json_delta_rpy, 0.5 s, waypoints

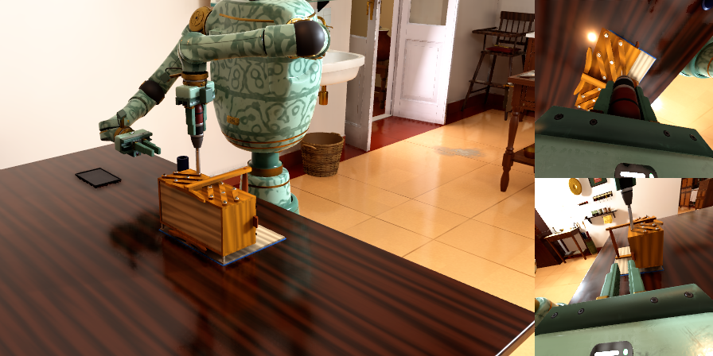R 446 -25 165, -9 99 -12, 100 9 0, 16. L 464 215 293, 0 1 -100, -97 -26 0, 35. Base. Camera 1432 1478 757, -65 -67 -36, -72 70 1

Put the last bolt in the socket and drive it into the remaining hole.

{"right": {"position": {"x": 0.4, "y": 0.1, "z": -0.1}, "rotation": {"roll": 0.1, "pitch": 0.0, "yaw": -0.1}}, "left": {"position": {"x": 0.0, "y": 0.6, "z": 0.8}, "rotation": {"roll": -0.3, "pitch": 0.0, "yaw": -0.2}, "grip": 0.23}}
